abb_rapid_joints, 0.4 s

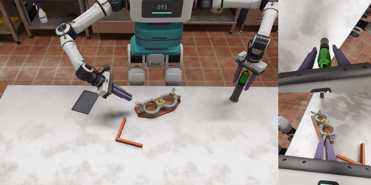R joints 52 58 -60 91 -63 65 -72, 475 -171 95, 2 76 -65, 100 -3 0, 8. L joints 117 73 -124 105 -85 81 -25, 416 405 122, 0 0 -100, -81 -59 0, 60. Torso joints 325. Base. Camera 1245 -138 984, -67 2 -74, 2 100 0
T_ROB_R: MoveAbsJ [52.0,57.6,-60.4,90.8,-62.7,65.3,-72.1], vmax, fine, tool0;
T_ROB_R: g_MoveTo 7.6;
T_ROB_L: MoveAbsJ [117.0,73.4,-123.6,105.3,-84.6,81.0,-24.6], vmax, fine, tool0;
T_ROB_L: g_MoveTo 60.1;
Set_torso [325.3];
Set_base [0.0,0.0,0.0];

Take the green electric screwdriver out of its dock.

T_ROB_R: g_MoveTo 8.8;
T_ROB_L: g_MoveTo 9.8;
Set_base [-0.1,0.0,0.0];
